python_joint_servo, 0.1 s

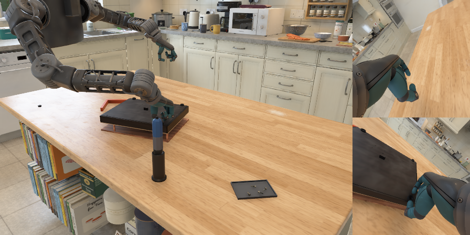R joints 44 32 -29 57 79 -75 -70, 634 -303 71, 2 3 -100, 37 93 4, 13, tips 18 27 106, 17 67 108, 7 43 74, -10 40 65. L joints 24 76 -37 128 41 -69 62, 473 332 176, 0 0 -100, -98 -18 0, 16, tips 18 -25 106, 17 -68 107, 6 -43 74, -10 -40 66. Torso joints 353. Base. Camera 950 -1284 521, -24 89 -38, 97 25 -1
right.servo_j([0.763, 0.564, -0.511, 0.987, 1.378, -1.314, -1.226])
right.gripper.move(0.013)
right.move_thumb(0.018, 0.027, 0.106)
right.move_index(0.017, 0.067, 0.108)
right.move_middle(0.007, 0.043, 0.074)
right.move_ring(-0.010, 0.040, 0.065)
left.servo_j([0.424, 1.331, -0.647, 2.241, 0.707, -1.203, 1.089])
left.gripper.move(0.016)
left.move_thumb(0.018, -0.025, 0.106)
left.move_index(0.017, -0.068, 0.107)
left.move_middle(0.006, -0.043, 0.074)
left.move_ring(-0.010, -0.040, 0.066)
torso.move(0.353)
base.move(0.000, 0.000, 0.000)

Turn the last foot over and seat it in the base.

right.servo_j([0.774, 0.569, -0.509, 0.997, 1.377, -1.327, -1.213])
right.gripper.move(0.015)
right.move_thumb(0.018, 0.026, 0.106)
right.move_index(0.017, 0.068, 0.108)
right.move_middle(0.007, 0.043, 0.073)
right.move_ring(-0.010, 0.040, 0.066)
left.move_thumb(0.018, -0.026, 0.106)
left.move_index(0.017, -0.067, 0.107)
